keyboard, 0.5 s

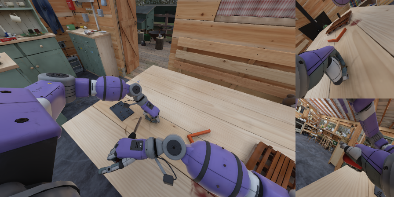R -117 415 105, -59 81 -9, -81 -57 13, 0, tips 68 94 79, 22 45 84, 5 40 78, -11 37 71. L 25 509 335, 5 100 -3, -90 6 43, 1, tips 17 -35 106, 18 -59 108, 6 -43 74, -10 -40 66. Base. Head 36 44. Camera 508, 0 69 73, 100 0 0

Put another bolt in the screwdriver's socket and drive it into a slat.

L> f6 x1 thumb 0 -1 -1 index 0 2 -1
